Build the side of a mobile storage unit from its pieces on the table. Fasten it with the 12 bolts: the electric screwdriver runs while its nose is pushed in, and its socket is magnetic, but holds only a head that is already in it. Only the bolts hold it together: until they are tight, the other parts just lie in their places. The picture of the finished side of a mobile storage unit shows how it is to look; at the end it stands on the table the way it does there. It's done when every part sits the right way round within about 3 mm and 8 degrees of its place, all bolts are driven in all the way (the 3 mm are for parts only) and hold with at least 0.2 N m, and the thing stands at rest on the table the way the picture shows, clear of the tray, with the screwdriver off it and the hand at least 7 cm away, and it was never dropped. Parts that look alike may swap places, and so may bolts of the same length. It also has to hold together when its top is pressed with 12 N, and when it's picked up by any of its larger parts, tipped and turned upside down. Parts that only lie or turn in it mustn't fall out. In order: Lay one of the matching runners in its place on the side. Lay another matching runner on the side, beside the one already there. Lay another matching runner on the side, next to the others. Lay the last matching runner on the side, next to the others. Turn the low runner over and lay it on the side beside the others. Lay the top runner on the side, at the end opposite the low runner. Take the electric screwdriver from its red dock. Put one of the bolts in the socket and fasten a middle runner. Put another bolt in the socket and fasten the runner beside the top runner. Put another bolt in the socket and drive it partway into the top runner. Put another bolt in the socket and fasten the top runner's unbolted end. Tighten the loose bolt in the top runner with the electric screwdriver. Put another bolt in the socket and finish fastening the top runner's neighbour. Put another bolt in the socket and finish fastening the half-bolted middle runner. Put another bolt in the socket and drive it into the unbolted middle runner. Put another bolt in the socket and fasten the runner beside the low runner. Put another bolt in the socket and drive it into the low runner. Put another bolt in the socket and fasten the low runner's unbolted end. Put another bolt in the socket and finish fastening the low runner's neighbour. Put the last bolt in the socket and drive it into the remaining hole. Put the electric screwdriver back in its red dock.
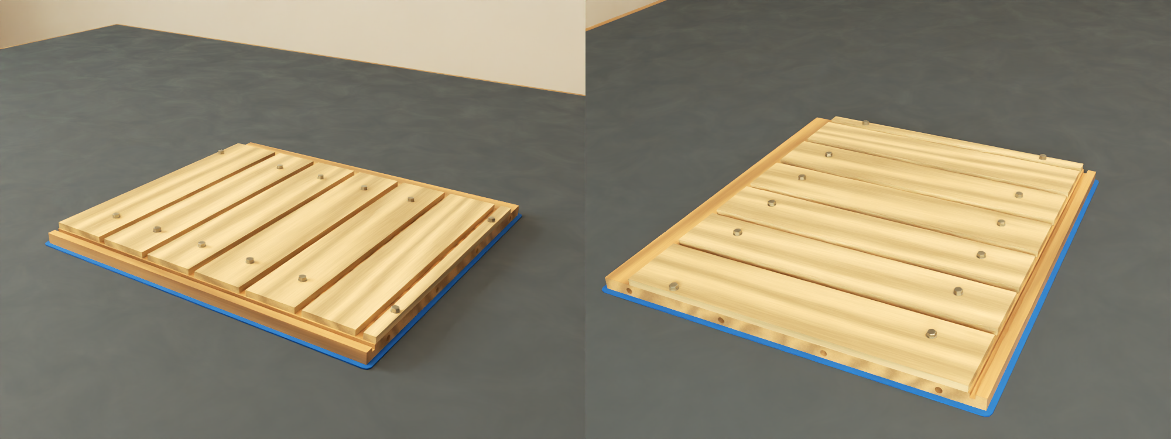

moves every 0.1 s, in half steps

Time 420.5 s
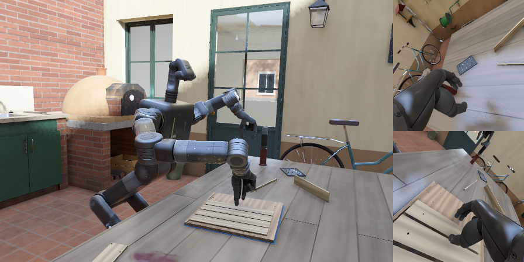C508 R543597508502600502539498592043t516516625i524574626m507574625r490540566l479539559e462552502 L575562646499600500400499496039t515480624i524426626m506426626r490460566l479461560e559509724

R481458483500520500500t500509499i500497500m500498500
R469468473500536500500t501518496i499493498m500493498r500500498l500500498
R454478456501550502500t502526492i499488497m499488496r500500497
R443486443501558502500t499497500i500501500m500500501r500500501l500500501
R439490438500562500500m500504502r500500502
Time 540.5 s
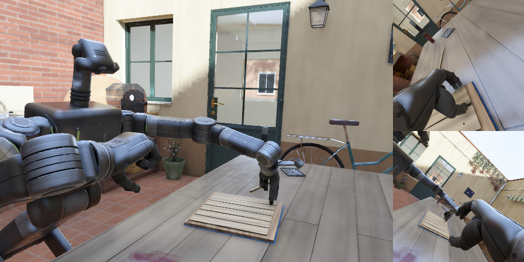C508 R475543394532571563533429563051t515514624i524580625m506579625r490540566l478539559e391556376 L577602521500600500466500406044t514483624i524424625m506424625r490460566l479461560e510541549

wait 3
Li500501500m500501500
L498498501t500495500i500505500m500505500
hold
L497498499i500505500m500505500
L497498499t500496500i500504500m500499500
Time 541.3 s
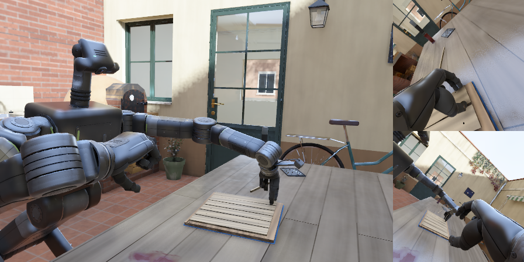C508 R475542394532571563533429563051t515514624i524580625m506579625r490540566l478539559e391556376 L577602521500600500466500406034t515478624i524429625m506429625r490460566l479461560e510541549

L497498499
L497498499t500499500i500501500m500501500
Lt500495499i499503499m500506499r500500498l500500498
L498498501t500493499i499504499m500507499r500500497l500500497
Lt501492498i499505499m500506498r500500497l501500497
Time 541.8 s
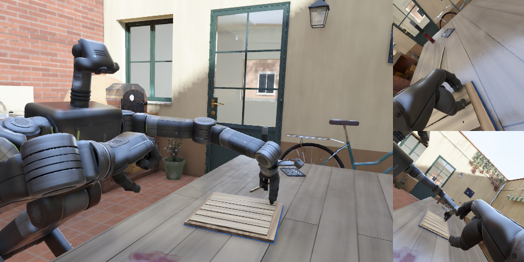C508 R475542394532571563533429563051t515514624i524580625m506579625r490540566l478539559e391556376 L577602520500600500466500406025t515473624i523433625m506433625r490460564l479461558e510541549

Lt501494499m500504499r500500497l501499497
Lt500505501i501497501m500497501r500500502l500500502
Lr500499503
hold
Lr500500502
Ll500500501
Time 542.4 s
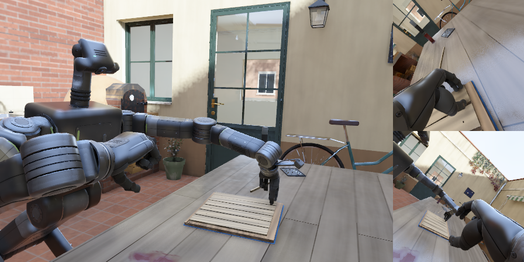C508 R475542394532571563533429563051t515514624i524580625m506579625r490540566l478539559e391556376 L577602520500600500466500406028t515475624i524432625m506432625r490460566l479461559e510541549

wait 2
L499494503
L499492503
L498492501
L502496499
L504498500
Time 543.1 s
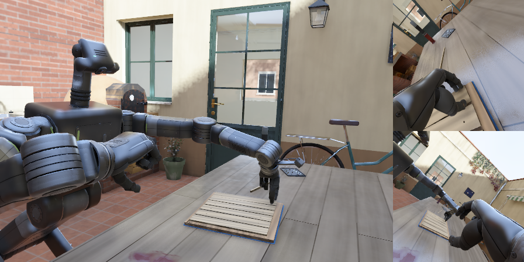C508 R475542394532571563533429563051t515514624i524580625m506579625r490540566l478539559e391556376 L578601520500600500466500406028t515475624i524432625m506432625r490460566l479461560e510541548

L507500501
L507500501
L507498501
L505498502
L503500501
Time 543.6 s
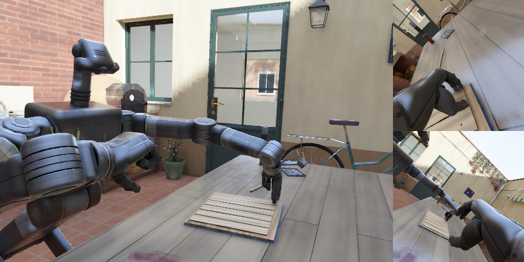C508 R475542394532571563533429563051t515514624i524580625m506579625r490540566l478539559e391556376 L580602520500600500466500406028t515475624i524432625m506432625r490460566l479461560e510542546

L501502502
hold
hold
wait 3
Lt500506500i500494500m500494500
Lt500509500i500491500m500491500
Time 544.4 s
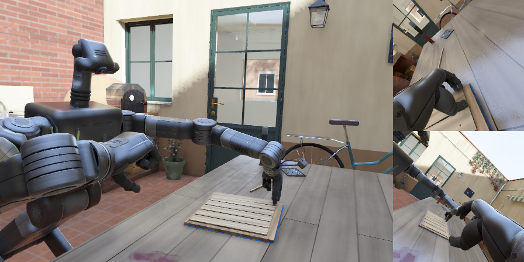C508 R475542394532571563533429563051t515514624i524580625m506579625r490540566l478539559e391556376 L580602520500600500466500406031t515476624i524430625m506430625r490460566l479461560e510542545

hold
hold
hold
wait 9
L496496502t500503500i500497500m500497500
L488484503t500504500i500496500m500496500
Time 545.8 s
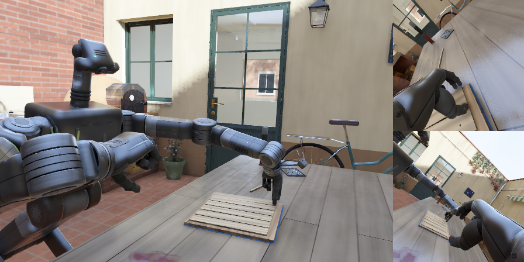C508 R475542394532571563533429563051t515514624i524580625m506579625r490540566l478539559e391556376 L580602520500600500466500406047t515484624i524422625m506422625r490460566l479461560e510542545

L476474510
L455476517
L432488524500502500500
L420494528e495490585
L415496530498502501500
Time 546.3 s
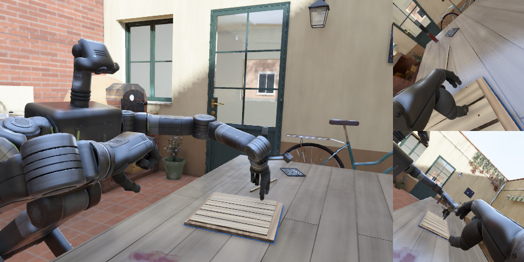C508 R475542394532571563533429563051t515514624i524580625m506579625r490540566l478539559e391556376 L569598523501600500465501406054t515488624i524419625m506419625r490460566l479461560e510539562

L415498530498502501500
L422498531e487490560
L450498520501502502500
hold
L496500502
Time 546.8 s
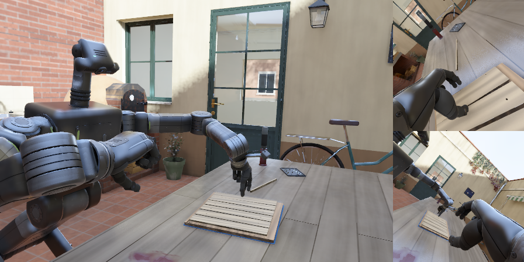C508 R475542395532571563533429563051t515514624i524580625m506579625r490540566l478539559e391556376 L552598529501600500463501407054t515488624i524419625m506419625r490460566l479461560e507537575

hold
hold
hold
hold
hold
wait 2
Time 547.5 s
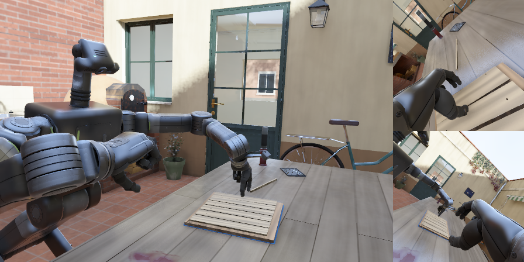C508 R475542394532571563533429563051t515514624i524580625m506579625r490540566l478539559e391556376 L552598529501600500463500407054t515488624i524419625m506419625r490460566l479461560e507537575

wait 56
Lt500497500i500502500m500501500
L506498499i500501500
L516498497t501485499i499507500m500506499r500500498l500500499
L522498494500498500500t502472494i499514498m500513497r500500497l500500497
L525500492t503466490i498518496m500517495r500500497
L524500490t499510501i501497500m500498501r500500502l500500501
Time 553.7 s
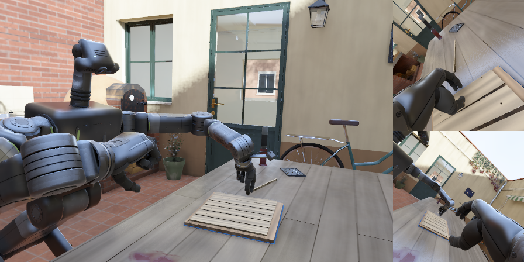C508 R475542394532571563533429563051t515514624i524580625m506579625r490540566l478539559e391556376 L556598528500600500464500407013t517461619i523433624m506432622r490460563l479461557e508537572

L523500493t498522505m500492503r500500502l500500502
L522500494r500500502
L522500496l500500501
L524500495500498500500
L523502493
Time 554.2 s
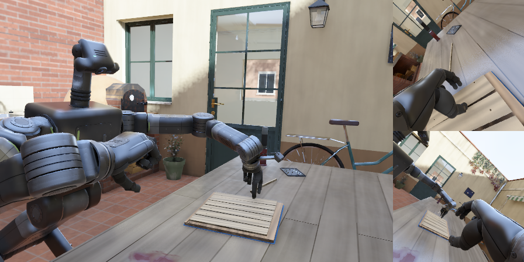C508 R475542394532571563533429563051t515514624i524580625m506579625r490540566l478539559e391556376 L563599526500600500464500407044t515482624i524424625m506424625r490460566l479461560e509538566

L521502492
L521502492
L522502494
L522502494
L523500493e501498470
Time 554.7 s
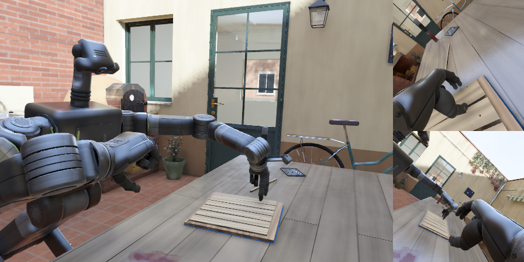C508 R475542394532571563533429563051t515514624i524580625m506579625r490540566l478539559e391556376 L569600524500600500465500406044t515483624i524424625m506424625r490460566l479461560e510539560

L523500493498498501500
L523498493
L522500494
L522500494
L522502496
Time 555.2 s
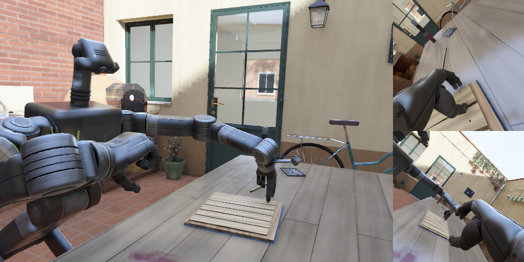C508 R475543394532571563533429563051t515514624i524580625m506579625r490540566l478539559e391556376 L575600522499600500466499406044t515483624i524424625m506424625r490460566l479461560e510540552

L513500496
hold
L499498503
L499498503
hold
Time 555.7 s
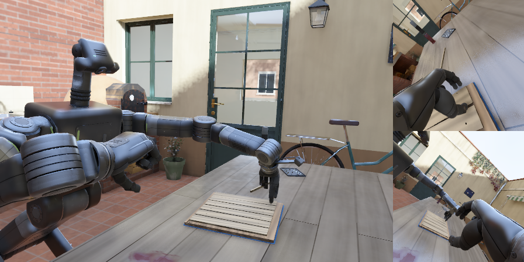C508 R475542394532571563533429563051t515514624i524580625m506579625r490540566l478539559e391556376 L577601521500600500466500406044t515483624i524424625m506424625r490460566l479461560e510540550

hold
L499502503
L499504503
L499506503
L497506504
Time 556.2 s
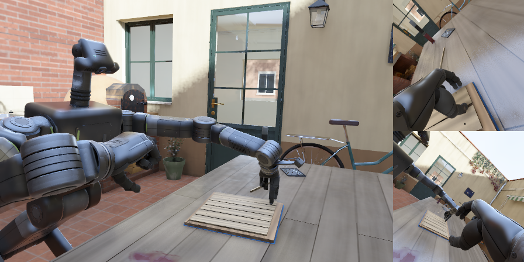C508 R475542394532571563533429563051t515514624i524580625m506579625r490540566l478539559e391556376 L577602521500600500466500406044t515483624i524424625m506424625r490460566l479461560e510541549

L497508504
L497508504
L499498503
hold
hold
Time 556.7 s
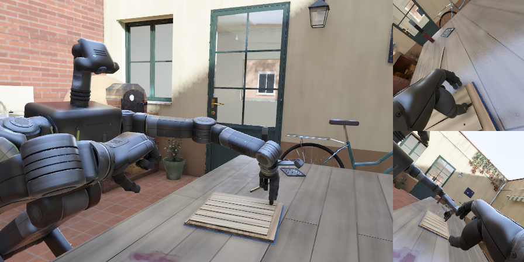C508 R475543394532571563533429563051t515514624i524580625m506579625r490540566l478539559e391556376 L577603521499600500466499406044t515483624i524424625m506424625r490460566l479461560e510541550

hold
hold
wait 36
Lt500498500i500501500m500501500
Lt500495500i500505500m500505500
L497498499
